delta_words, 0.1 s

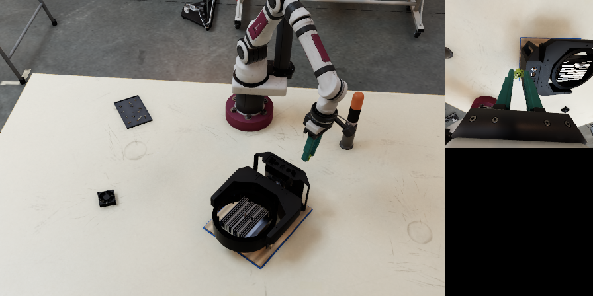R 239 1072 970, -13 99 0, -69 -9 -72, 20. Camera 1267, 0 73 68, 100 0 0

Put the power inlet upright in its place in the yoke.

R left 30 down 1 near 23 cw 6 tipleft 2 close 7
